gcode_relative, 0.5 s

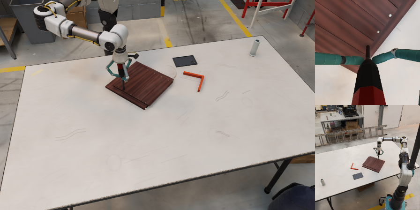R 375 -541 863, -4 -1 -100, -18 -98 2, 18, tips 0 -14 167, 14 8 166, -14 8 166. Base. Camera 903 -1390 1783, -23 61 -76, 93 36 1

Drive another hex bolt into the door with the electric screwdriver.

G91 G1 X0.5 Y0.1 Z-6.3 A0.0 B0.0 C0.0 S2.7
M100 (middle) 1.1 0.0 -1.0
